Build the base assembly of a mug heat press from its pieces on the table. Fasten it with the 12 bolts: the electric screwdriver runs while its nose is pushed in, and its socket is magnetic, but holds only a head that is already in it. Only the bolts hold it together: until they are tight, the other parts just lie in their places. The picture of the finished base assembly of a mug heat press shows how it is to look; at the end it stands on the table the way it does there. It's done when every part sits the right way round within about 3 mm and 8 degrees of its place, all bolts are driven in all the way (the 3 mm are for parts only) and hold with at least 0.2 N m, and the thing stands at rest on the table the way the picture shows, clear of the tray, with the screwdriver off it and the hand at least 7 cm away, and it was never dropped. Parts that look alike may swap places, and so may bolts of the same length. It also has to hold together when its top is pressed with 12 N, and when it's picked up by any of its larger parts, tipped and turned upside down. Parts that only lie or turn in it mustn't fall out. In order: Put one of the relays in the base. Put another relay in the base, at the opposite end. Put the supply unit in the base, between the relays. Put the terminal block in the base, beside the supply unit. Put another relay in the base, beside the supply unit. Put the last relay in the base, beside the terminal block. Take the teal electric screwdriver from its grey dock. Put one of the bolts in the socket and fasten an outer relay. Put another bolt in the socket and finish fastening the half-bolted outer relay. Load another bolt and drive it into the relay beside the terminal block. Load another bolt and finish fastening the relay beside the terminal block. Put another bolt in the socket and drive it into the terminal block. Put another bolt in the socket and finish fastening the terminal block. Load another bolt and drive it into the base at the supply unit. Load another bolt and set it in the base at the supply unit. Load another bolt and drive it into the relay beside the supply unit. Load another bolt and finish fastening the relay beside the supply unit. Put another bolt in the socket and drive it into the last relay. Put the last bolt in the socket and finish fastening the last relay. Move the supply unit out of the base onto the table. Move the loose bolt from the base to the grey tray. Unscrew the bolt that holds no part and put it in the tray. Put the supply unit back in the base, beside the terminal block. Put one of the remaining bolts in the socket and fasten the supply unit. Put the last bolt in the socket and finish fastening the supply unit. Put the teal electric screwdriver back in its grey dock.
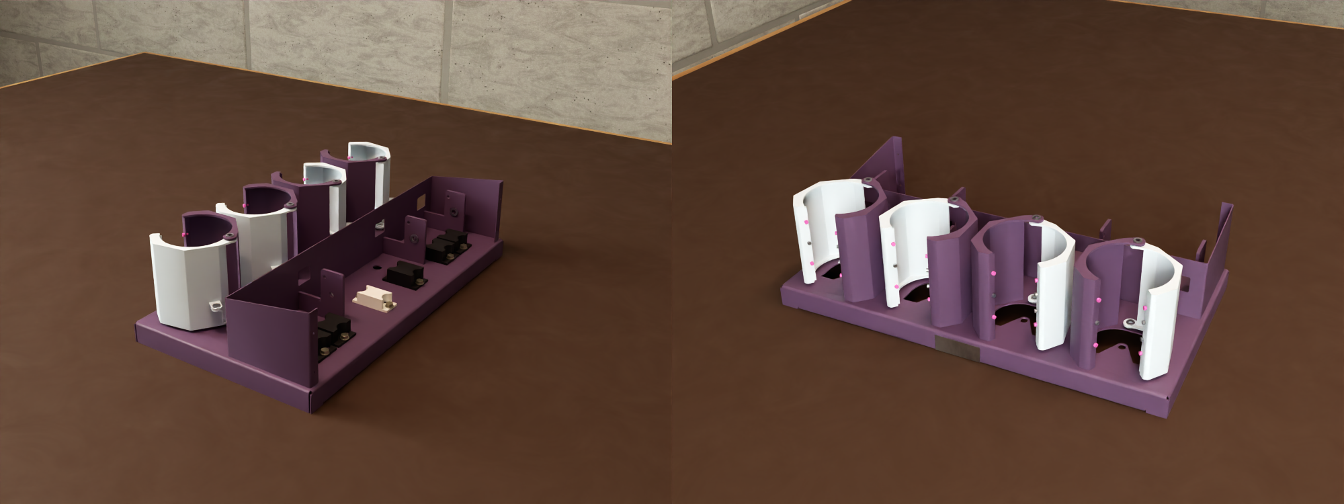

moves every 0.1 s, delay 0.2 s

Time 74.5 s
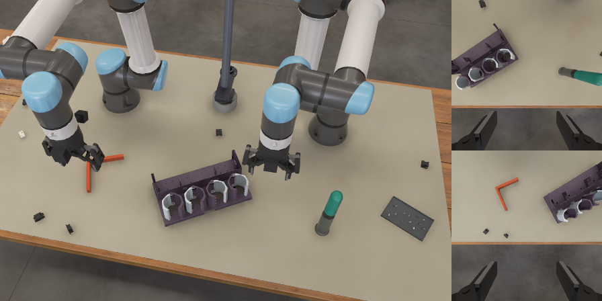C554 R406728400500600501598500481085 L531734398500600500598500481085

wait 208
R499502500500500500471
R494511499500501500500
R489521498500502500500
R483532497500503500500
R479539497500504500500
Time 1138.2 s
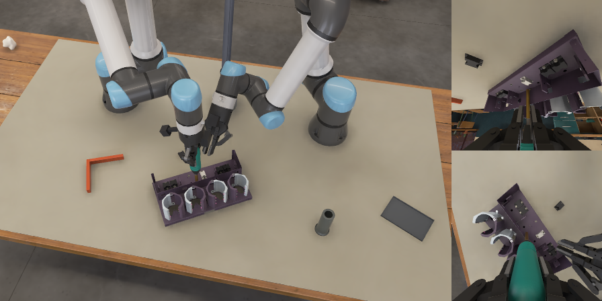C554 R477765433502600500527499596036 L486787456470570436591500458010

hold
hold
hold
hold
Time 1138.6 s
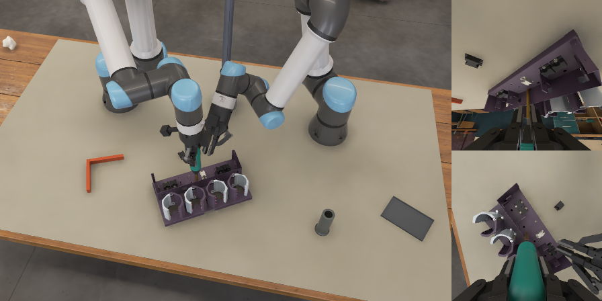C554 R477765433502600500527499596036 L486787456470570436591500458010

hold
hold
hold
hold
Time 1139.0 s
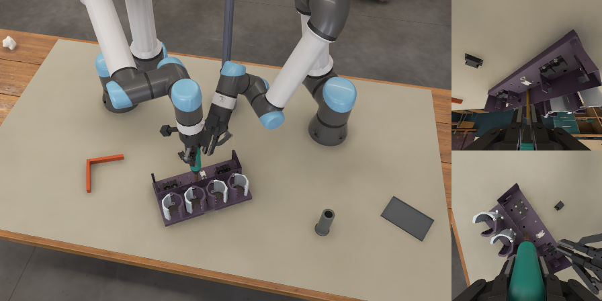C554 R477765433502600500527499596036 L486787456470570436591500458010

hold
hold
hold
hold
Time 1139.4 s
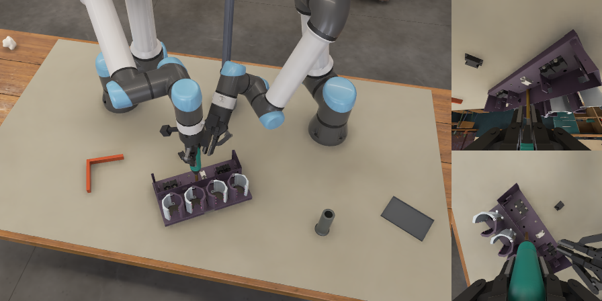C554 R477765433502600500527499596036 L486787456470570436591500458010

hold
hold
hold
hold
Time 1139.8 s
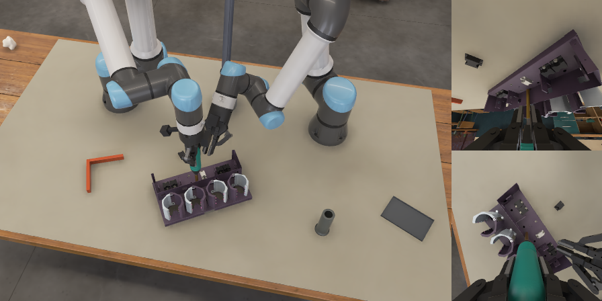C554 R477765433502600500527499596036 L486787456470570436591500458010

hold
hold
hold
hold
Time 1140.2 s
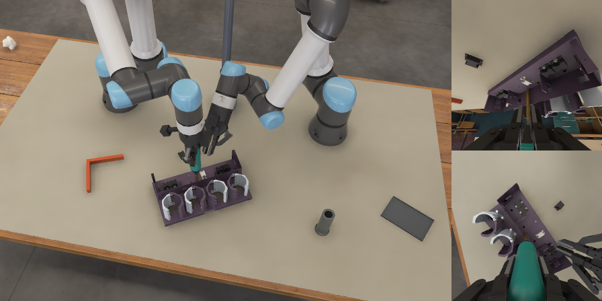C554 R477765433502600500527499596036 L486787456470570436591500458010

hold
hold
hold
hold
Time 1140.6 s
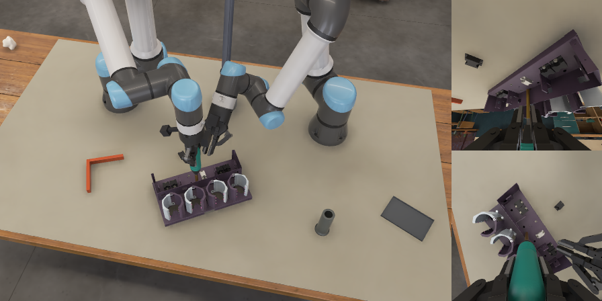C554 R477765433502600500527499596036 L486787456470570436591500458010

hold
hold
hold
hold
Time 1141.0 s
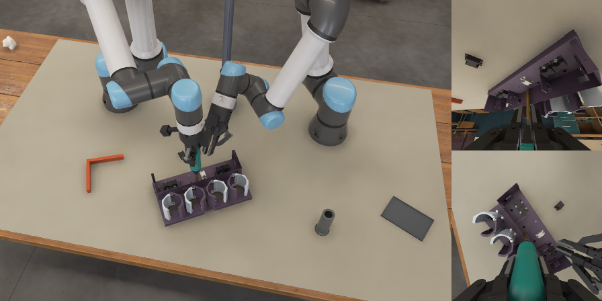C554 R477765433502600500527499596036 L486787456470570436591500458010

hold
hold
hold
hold
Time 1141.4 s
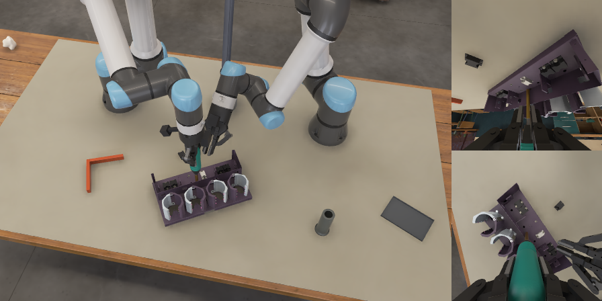C554 R477765433502600500527499596036 L486787456470570436591500458010

hold
hold
hold
hold
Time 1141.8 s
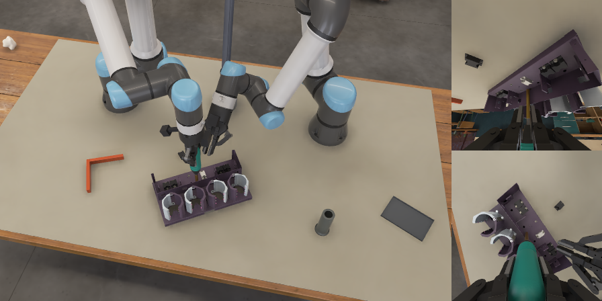C554 R477765433502600500527499596036 L486787456470570436591500458010

hold
hold
hold
hold
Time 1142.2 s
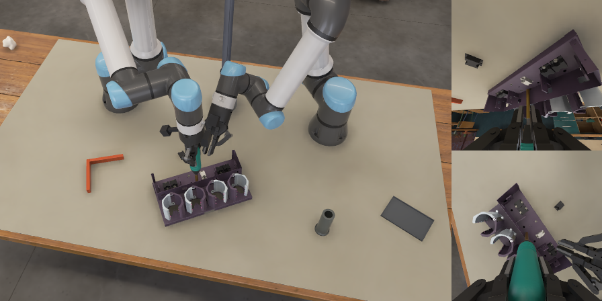C554 R477765433502600500527499596036 L486787456470570436591500458010

hold
hold
hold
hold
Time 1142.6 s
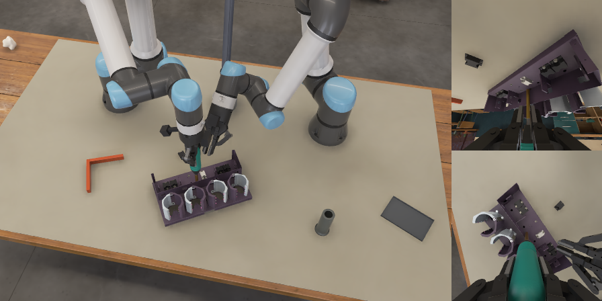C554 R477765433502600500527499596036 L486787456470570436591500458010

hold
hold
hold
hold
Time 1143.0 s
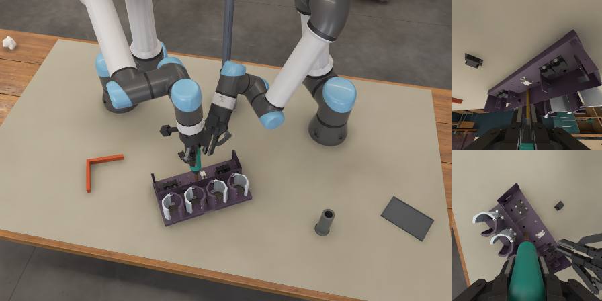C554 R477765433502600500527499596036 L486787456470570436591500458010

hold
hold
R499498500
R499496500
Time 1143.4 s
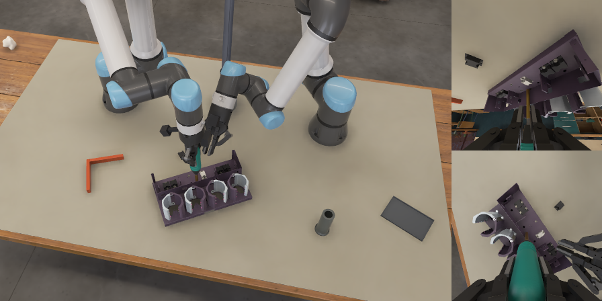C554 R477765433502600500527499596036 L486787456470570436591500458010

R499495500
R500495500
R501494501
R504494503
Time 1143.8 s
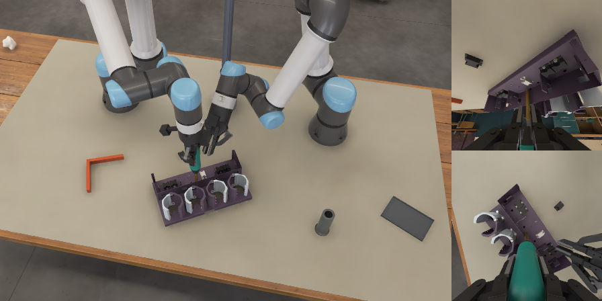C554 R477764433502600500527499596036 L486787456470570436591500458010

R506495503
R507496503
R506497502
R505498501
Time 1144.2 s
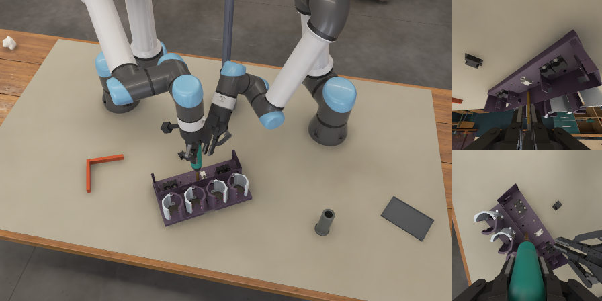C554 R479762434502600500527499596036 L486787456470570436591500458010

hold
R501499501
hold
hold
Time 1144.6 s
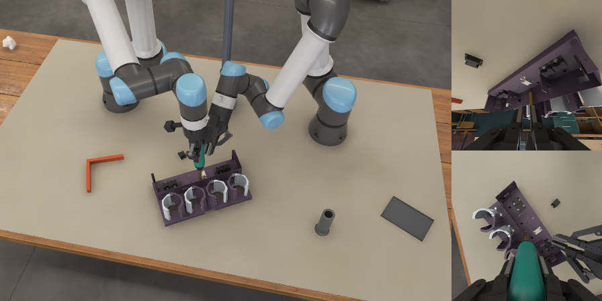C554 R481761435502600500527499596036 L486787456470570436591500458010

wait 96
R499499499
R499500498
R498501498
R497502498
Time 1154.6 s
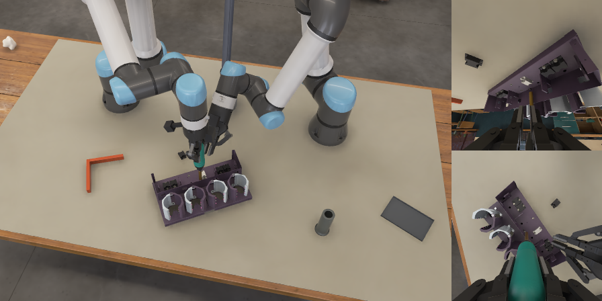C554 R480762435502600500527499596036 L486787456470570436591500458010

R497502498
R498502498
R499502499
hold
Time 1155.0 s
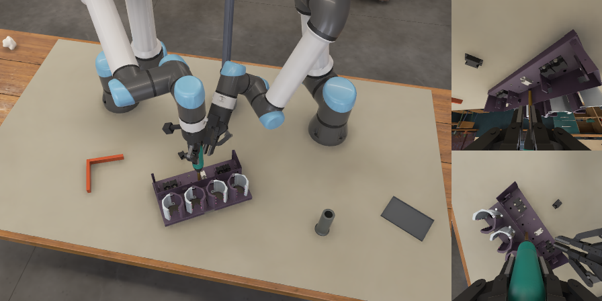C554 R479763434502600500527499596036 L486787456470570436591500458010

R500500500
R500500500
hold
R500500500
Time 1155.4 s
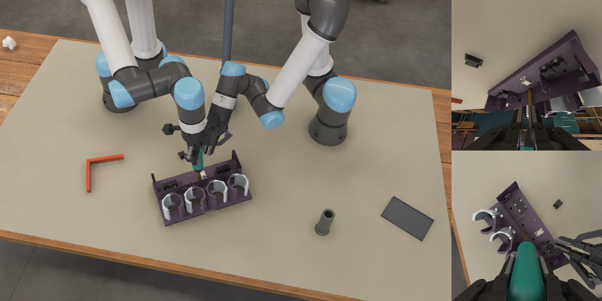C554 R479764434502600500527499596036 L486787456470570436591500458010

hold
R500500500
hold
R500500500
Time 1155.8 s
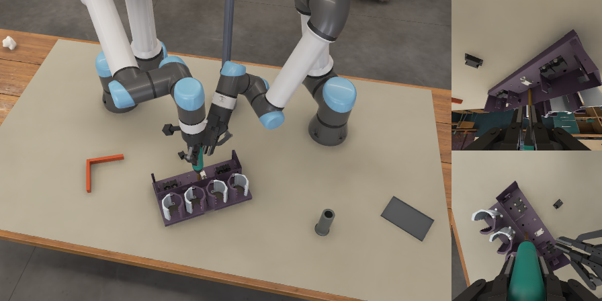C554 R479764434502600500527499596036 L486787456470570436591500458010

hold
R500500499
hold
R500499500
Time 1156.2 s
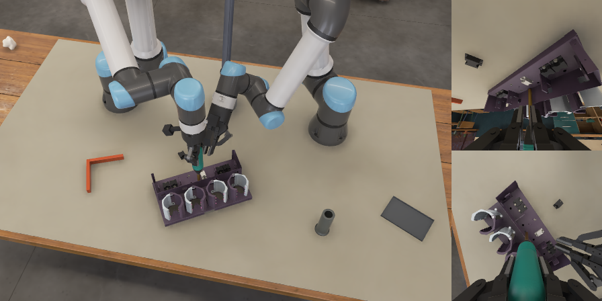C554 R479765434502600500527499596036 L486787456470570436591500458010

hold
hold
hold
hold
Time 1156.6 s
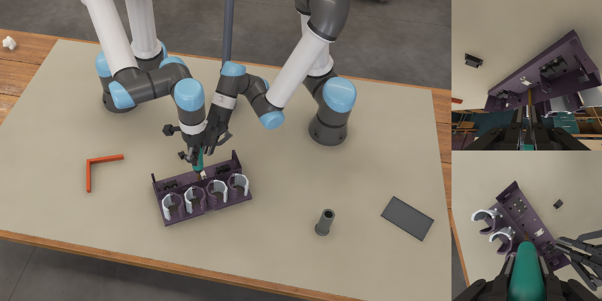C554 R479765434502600501527499596036 L486787456470570436591500458010

hold
hold
hold
hold
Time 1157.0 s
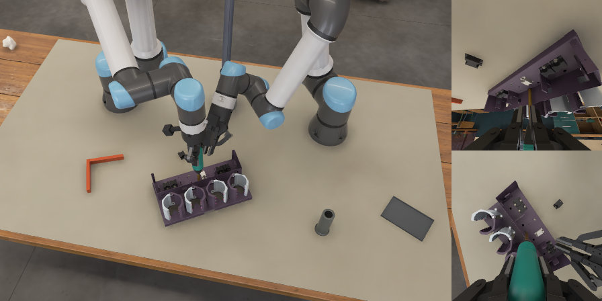C554 R479765434502600501527499596036 L486787456470570436591500458010

hold
hold
hold
hold
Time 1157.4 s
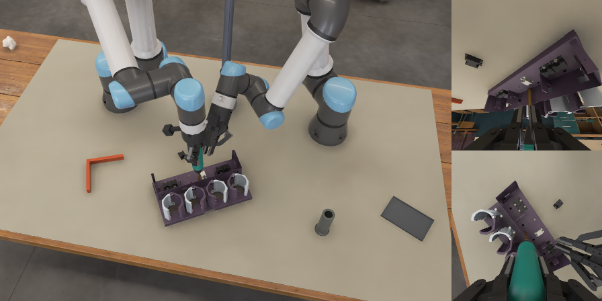C554 R479765434502600501527499596036 L486787456470570436591500458010

hold
hold
hold
hold
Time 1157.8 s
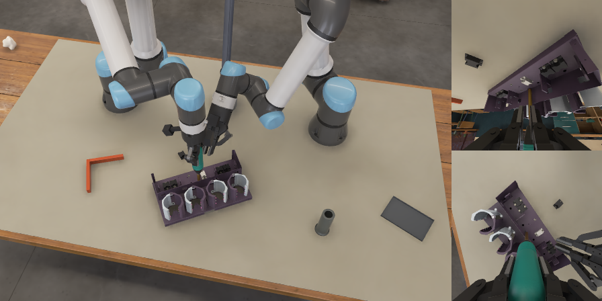C554 R479765434502600501527499596036 L486787456470570436591500458010

hold
hold
hold
hold
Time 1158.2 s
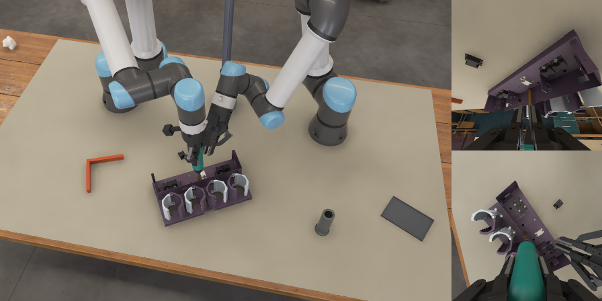C554 R479765434502600501527499596036 L486787456470570436591500458010

hold
hold
hold
hold
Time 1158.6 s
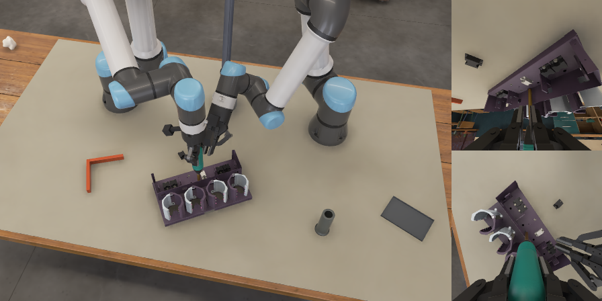C554 R479765434502600501527499596036 L486787456470570436591500458010

hold
hold
hold
hold
